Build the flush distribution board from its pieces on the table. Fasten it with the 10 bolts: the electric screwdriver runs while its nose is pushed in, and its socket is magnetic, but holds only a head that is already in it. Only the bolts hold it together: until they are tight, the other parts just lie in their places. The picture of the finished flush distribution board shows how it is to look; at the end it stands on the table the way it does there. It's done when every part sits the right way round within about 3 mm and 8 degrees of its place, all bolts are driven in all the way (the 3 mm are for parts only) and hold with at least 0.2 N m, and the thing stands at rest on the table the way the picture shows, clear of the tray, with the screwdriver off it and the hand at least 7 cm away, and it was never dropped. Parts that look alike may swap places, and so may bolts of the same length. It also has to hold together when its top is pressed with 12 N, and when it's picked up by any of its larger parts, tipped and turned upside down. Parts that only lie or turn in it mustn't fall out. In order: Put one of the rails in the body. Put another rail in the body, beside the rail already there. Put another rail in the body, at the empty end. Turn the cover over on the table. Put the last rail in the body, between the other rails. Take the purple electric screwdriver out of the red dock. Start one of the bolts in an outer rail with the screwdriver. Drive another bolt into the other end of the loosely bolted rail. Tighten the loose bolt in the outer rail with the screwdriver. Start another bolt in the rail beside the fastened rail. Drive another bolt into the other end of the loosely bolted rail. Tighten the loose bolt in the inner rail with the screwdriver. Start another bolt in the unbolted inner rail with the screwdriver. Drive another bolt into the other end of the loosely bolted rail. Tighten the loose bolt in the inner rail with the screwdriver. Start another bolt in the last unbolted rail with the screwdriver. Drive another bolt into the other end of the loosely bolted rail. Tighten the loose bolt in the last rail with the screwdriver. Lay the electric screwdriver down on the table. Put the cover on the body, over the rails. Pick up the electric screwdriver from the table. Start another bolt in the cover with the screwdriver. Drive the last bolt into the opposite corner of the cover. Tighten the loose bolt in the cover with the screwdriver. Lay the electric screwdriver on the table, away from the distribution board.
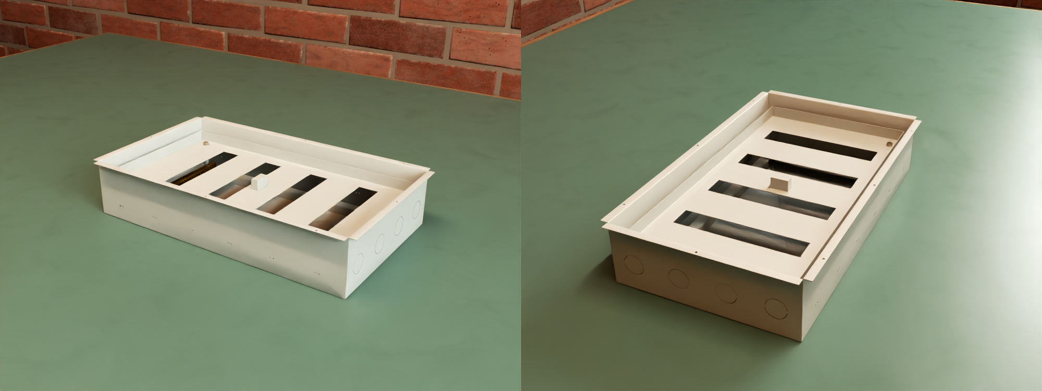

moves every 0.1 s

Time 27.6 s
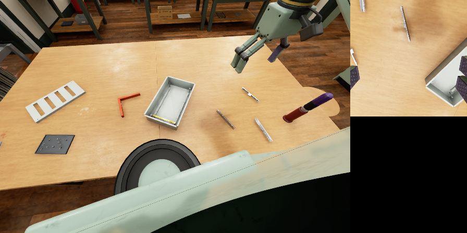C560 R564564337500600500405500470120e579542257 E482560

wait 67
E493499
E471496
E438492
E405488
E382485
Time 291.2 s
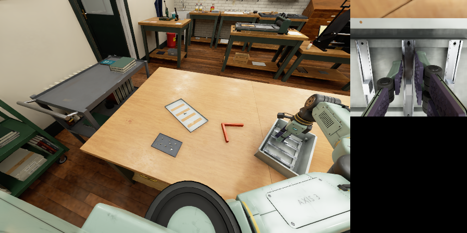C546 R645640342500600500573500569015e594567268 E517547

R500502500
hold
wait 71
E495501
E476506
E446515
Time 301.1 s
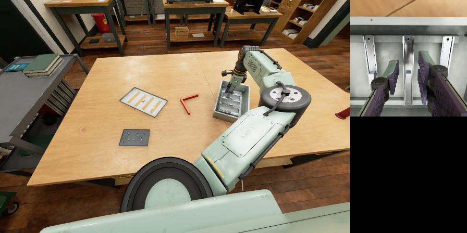C553 R587629394500600501537499593025e571561305 E492554

R500465501
R500472501
R500480500
R499490500
hold
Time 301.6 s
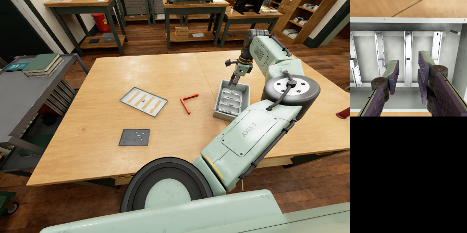C553 R587616394500600500537500593026e569555305 E492554

R500500500
hold
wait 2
B500498500
B499494500
B498489500
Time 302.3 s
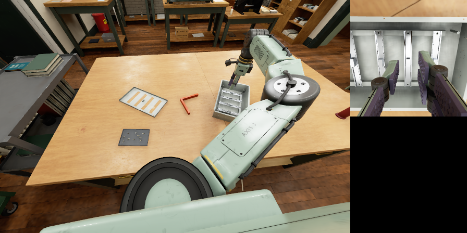C553 R587616394500600500537500593025e569555305 E492554

B497485500
B497481500
B497478500
B496474501
B495471501
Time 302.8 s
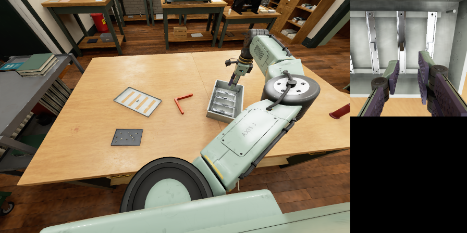C553 R587616394500600500537500593025e569555305 E492554

B495467500
B494465500
B494462500
B493460501
B493458501
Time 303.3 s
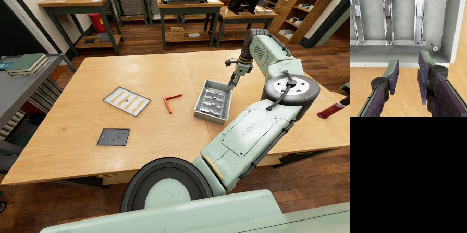C553 R587616394500600500537500593025e569555305 E492554

B493456501
B493455500
B493455500
B493454500
B493455501
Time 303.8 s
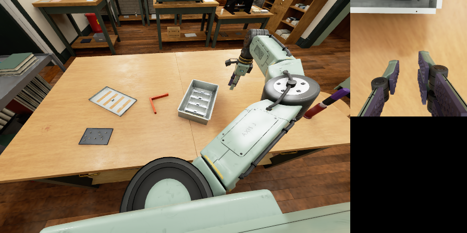C553 R587616394500600500537500593025e569555305 E492554

B492454501
B492456501
B493456500
B494459500
B494461500
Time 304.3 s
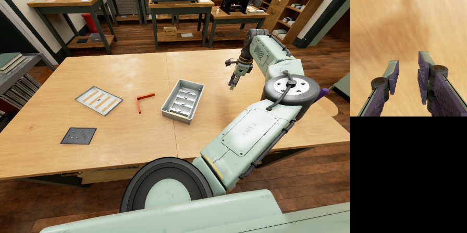C553 R587616394500600500537500593025e569555305 E492554

B494464501
B494465501
B495468500
B495471500
B496475500
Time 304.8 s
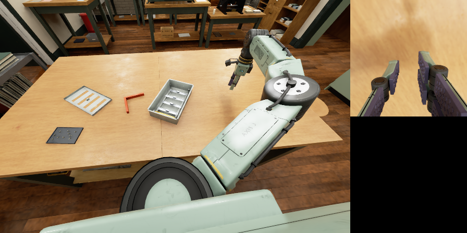C553 R586616394500600500537500593025e569555305 E492554

B497479500
B497483500
B498486500
B498490500
B499495500
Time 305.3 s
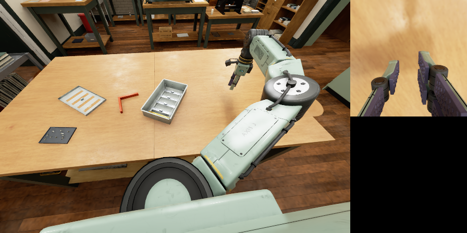C553 R586616394500600500537500593025e569555305 E492554

hold
hold
hold
hold
hold
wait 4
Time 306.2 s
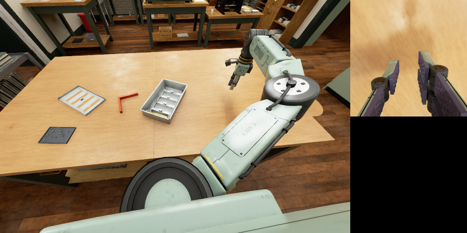C553 R587616394500600500537500593026e569555305 E492554

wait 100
R501499500500498500538
R504495498500492500500
R507489496500484500500
R511483493500476500500
R514480492500469500500
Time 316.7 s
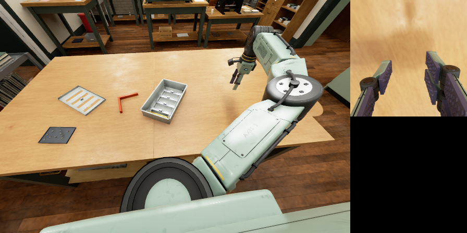C553 R589612393500600500516500599050e569554304 E492554

R516481492500464501500e500495498
R515484492499463501500
R515487492499462502500
R514490493499463503500
R515493493498463503500
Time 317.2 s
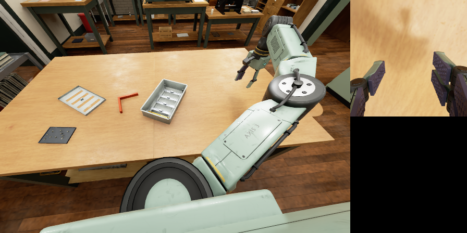C553 R597604388497600499452499588063e569554305 E492554

R514496492497463503500
R514498492497463502500
R514499491496463502500
R514501491496463502500
R514501492495463501500
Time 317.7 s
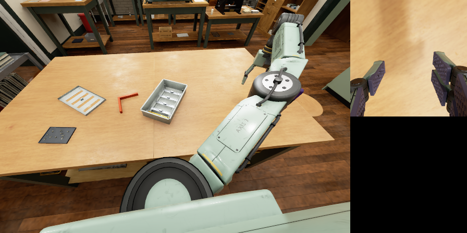C553 R605602384495599490407499538063e563558313 E492554

R515501492495463500500
R514500492495462500500
R515500491495462499500
R515500491493464498500
R516501491491467496500
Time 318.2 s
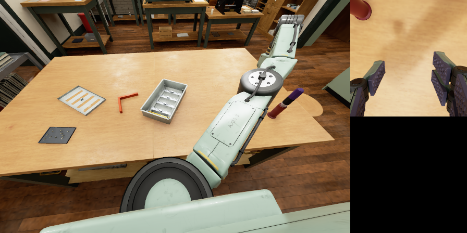C553 R613603379505598480404500472063e558559318 E492554

R514504493489470494500e502498498
R515505493486473491500
R515506492483476488500
R514507493481480484500
R514510492480484480500
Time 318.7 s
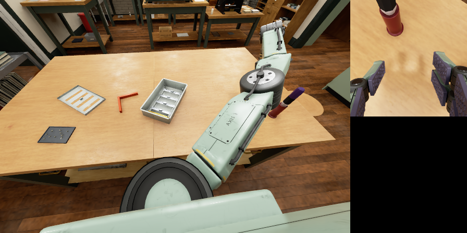C553 R621604375536586463428500431063e560557316 E492554

R513511493479487477500
R512512494479489475500
R510512495479490474500
R509509495482491476500
R507507496487493481500
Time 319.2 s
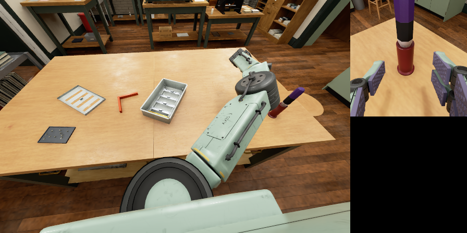C553 R627610371574544449444500417064e560561317 E492554

R505504498492496487500
R502502499497498494500
R500500500499499498500
hold
hold
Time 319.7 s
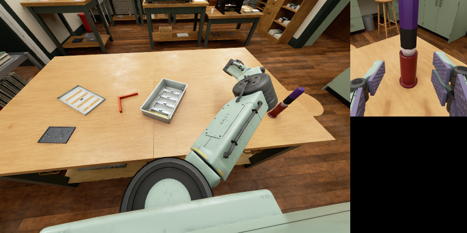C553 R628611371581531450447500415063e560563318 E492554

hold
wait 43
R500500500500500500490
R505499497500501500500
R512498494500503500500
R521497490500505500500
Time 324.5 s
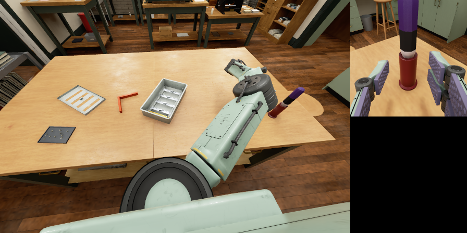C553 R630610370580531448446500416054e560564318 E492554

R527497487500505500500
R528497485500504500500
R525498484
R520500486500501500500e511506490
R517500489
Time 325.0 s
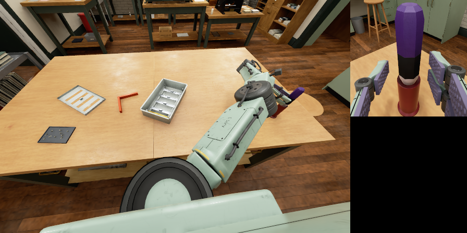C553 R643609362576532443440500420054e563568316 E492554

R512500492
hold
hold
hold
R500501500500500500460
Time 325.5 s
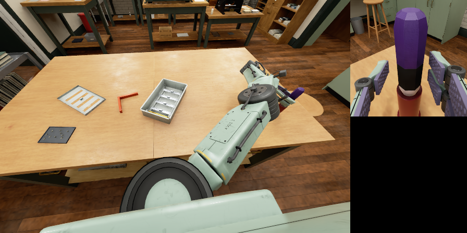C553 R646610360576531443440500420054e564569314 E492554

R500500500500500500460
R500500500500500500460
R500500500500500500460
R500500500500500500461
R500500501
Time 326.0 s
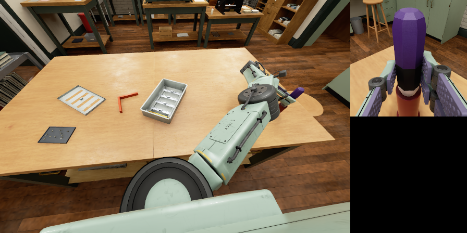C553 R646610360576531443440500420030e564569315 E492554

hold
hold
hold
hold
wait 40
R500494501
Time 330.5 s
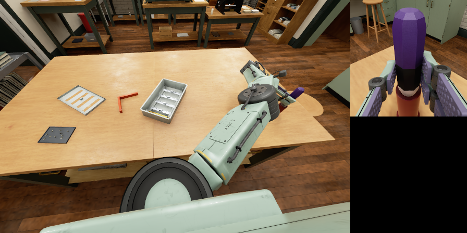C553 R646610360576531443440500420030e564569315 E492554

R500486501
R500473500
R500464499
R499460498
R499459498
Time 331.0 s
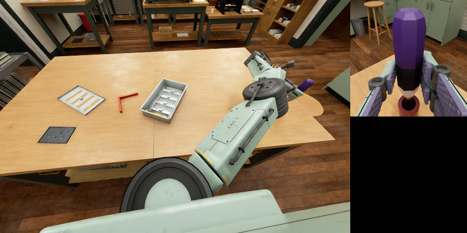C553 R646596360576532443440500420030e565561312 E492554

R499459499
R500461501
R500468502
R499478502
R499489501
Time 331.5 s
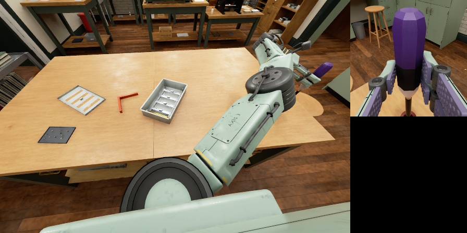C553 R646579360576532443440500420030e563554312 E492554

R500495500
hold
R500499500
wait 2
B500503500
B500508500
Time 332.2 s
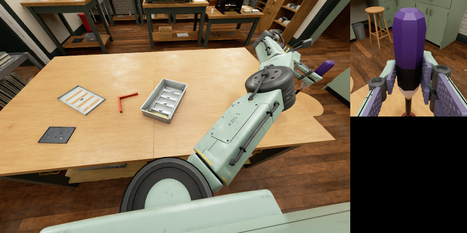C553 R646578360576532443440500420030e562554312 E492554

B500514500
B500519500
B501525500
B501530500
B501534500
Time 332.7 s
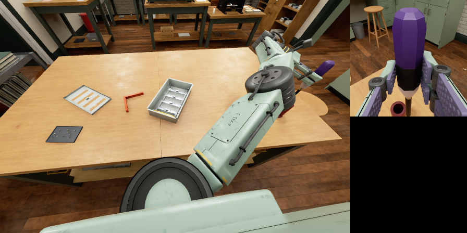C553 R646578360576532443440500420030e562554312 E492554

B500537500
B500539500
B501542500
B501543500
B501544500
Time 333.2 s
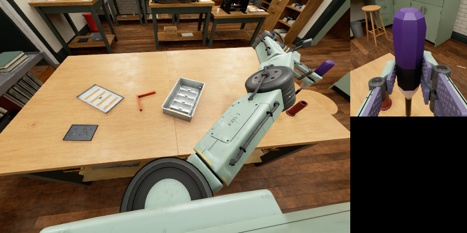C553 R646578360576532443440500420030e562554312 E492554

B501543501
B501542501
B501540500
B501537500
B500534500
